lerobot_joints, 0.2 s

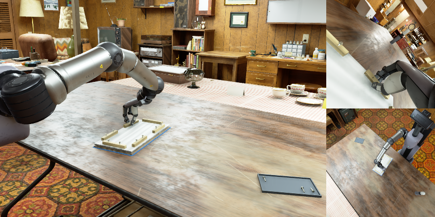R joints 111 -4 4 53 44 -68 -114, 574 2 30, -1 10 -99, -14 99 10, 5, tips 13 29 104, 20 46 106, 5 47 105, -8 34 56. Torso joints 640. Base. Camera -303 -856 438, 76 59 -27, 62 -79 1
{"j1.pos": 111.2, "j2.pos": -3.9, "j3.pos": 4.0, "j4.pos": 53.4, "j5.pos": 44.5, "j6.pos": -67.8, "j7.pos": -114.1, "grip.pos": 6, "thumb_x.pos": 12.9, "thumb_y.pos": 28.8, "thumb_z.pos": 104.2, "index_x.pos": 20.1, "index_y.pos": 46.1, "index_z.pos": 105.7, "middle_x.pos": 5.0, "middle_y.pos": 46.7, "middle_z.pos": 105.3, "ring_x.pos": -8.0, "ring_y.pos": 34.2, "ring_z.pos": 55.6, "t1.pos": 639.8, "forward.pos": 0.0, "left.pos": 0.0, "turn_left.pos": 0.0}

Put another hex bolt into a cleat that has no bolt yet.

{"j1.pos": 111.2, "j2.pos": -3.9, "j3.pos": 4.0, "j4.pos": 53.3, "j5.pos": 44.4, "j6.pos": -67.8, "j7.pos": -114.1, "grip.pos": 1, "thumb_x.pos": 12.8, "thumb_y.pos": 32.9, "thumb_z.pos": 103.8, "index_x.pos": 19.2, "index_y.pos": 45.6, "index_z.pos": 105.0, "middle_x.pos": 5.0, "middle_y.pos": 46.7, "middle_z.pos": 104.6, "ring_x.pos": -8.0, "ring_y.pos": 34.2, "ring_z.pos": 53.6, "t1.pos": 639.8, "forward.pos": 0.1, "left.pos": 0.1, "turn_left.pos": 0.0}
